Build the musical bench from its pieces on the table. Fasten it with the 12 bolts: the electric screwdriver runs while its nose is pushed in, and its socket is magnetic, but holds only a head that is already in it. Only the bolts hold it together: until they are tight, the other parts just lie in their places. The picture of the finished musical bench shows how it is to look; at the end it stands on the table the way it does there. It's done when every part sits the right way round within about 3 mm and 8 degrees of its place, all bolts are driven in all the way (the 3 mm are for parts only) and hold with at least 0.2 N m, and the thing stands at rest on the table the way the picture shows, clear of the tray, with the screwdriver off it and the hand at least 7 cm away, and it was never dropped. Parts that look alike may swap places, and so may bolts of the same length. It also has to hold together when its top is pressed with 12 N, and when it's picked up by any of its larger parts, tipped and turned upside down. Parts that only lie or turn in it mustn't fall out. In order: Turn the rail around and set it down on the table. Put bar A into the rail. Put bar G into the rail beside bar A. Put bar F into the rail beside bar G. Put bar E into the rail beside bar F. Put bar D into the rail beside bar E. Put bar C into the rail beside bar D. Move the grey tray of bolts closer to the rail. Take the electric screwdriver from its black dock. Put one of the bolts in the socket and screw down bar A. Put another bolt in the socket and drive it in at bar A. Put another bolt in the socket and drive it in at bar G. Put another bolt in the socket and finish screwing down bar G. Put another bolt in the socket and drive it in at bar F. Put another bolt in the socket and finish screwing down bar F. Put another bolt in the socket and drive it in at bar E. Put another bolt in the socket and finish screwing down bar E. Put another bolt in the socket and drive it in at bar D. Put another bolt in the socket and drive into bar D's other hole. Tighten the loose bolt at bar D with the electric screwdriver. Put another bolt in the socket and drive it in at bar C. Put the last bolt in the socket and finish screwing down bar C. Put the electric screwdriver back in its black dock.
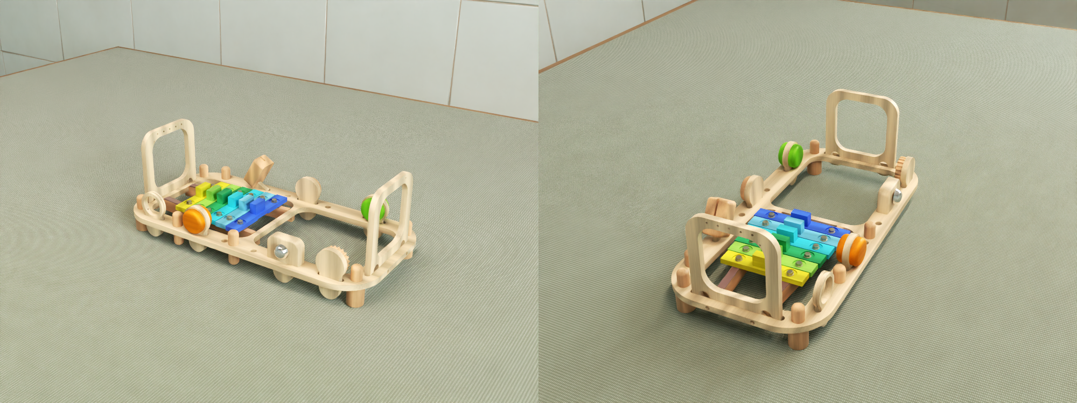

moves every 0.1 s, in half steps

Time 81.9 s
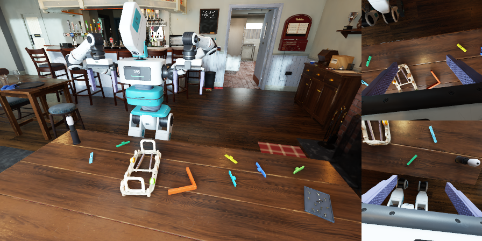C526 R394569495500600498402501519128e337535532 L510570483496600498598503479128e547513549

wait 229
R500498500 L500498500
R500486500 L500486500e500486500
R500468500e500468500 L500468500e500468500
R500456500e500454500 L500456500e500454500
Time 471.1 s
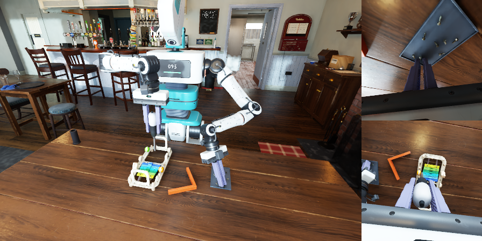C526 R475587410501600499402501519034e419525461 L551656398526585454585503553008e598588469

L500502500
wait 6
L500500500500500500492
hold
hold
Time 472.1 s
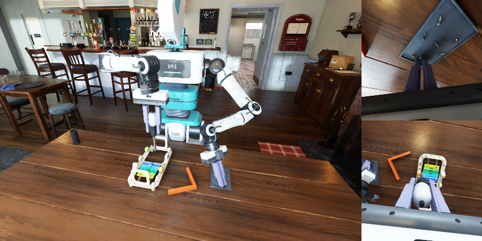C526 R475587410501600499402501519034e419525461 L552656398526585454585503553008e598588469

hold
hold
hold
hold
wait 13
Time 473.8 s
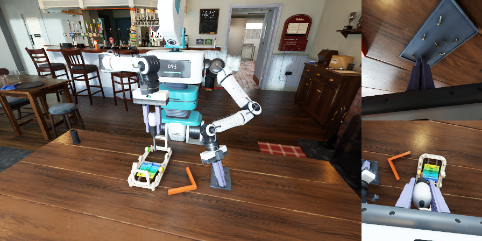C526 R475587410501600499402501519034e419525461 L551656398526585454585503553002e598588469

L498496502
L491480503
L481462505500508498500
R500498500 L468448507506534489500
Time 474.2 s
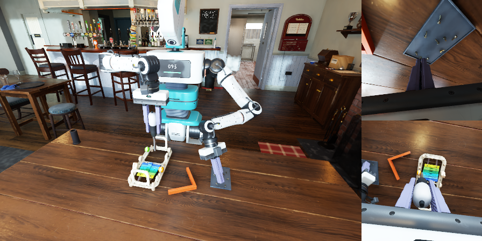C526 R475587410501600499402501519034e419525461 L548650399524585453588501548002e598587468

L460442507510558479500e503470472
L454454510511572471500
L449470513511578470500
L447480513509580469500
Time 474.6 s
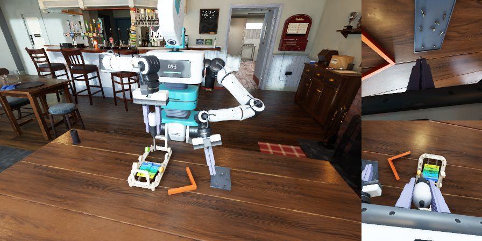C526 R475587410501600499402501519034e420526461 L537642403515585449597479493002e598582463

L447486511508580467500
L447490511506580465500e490478476
L449490511502578464500
L453488512500578464500
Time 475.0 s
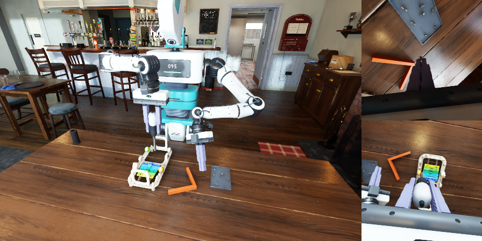C526 R475587410501600499402501519034e420525461 L527640407507584446572458445002e595577458

L456488511501578462500
L456486511499578459500
L454486510495576459500e484474473
L454486510493576458500
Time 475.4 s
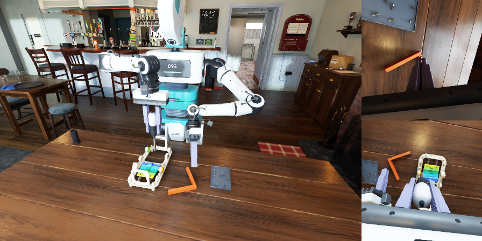C526 R475587410501600499402501519034e419525461 L516637411498581442505442419002e592573453

L454486510491574456500
L454486510489574456500
L454484508488574455500
L454484508486572453500e469466470
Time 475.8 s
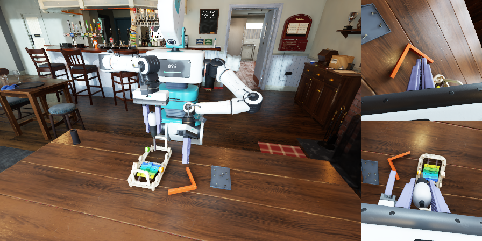C526 R475587410501600499402501519034e419525461 L509635412492578438448443436002e587567447

L452486510484570453500
L449486511482570450500
L447484513480568450500
L442482516478566450500
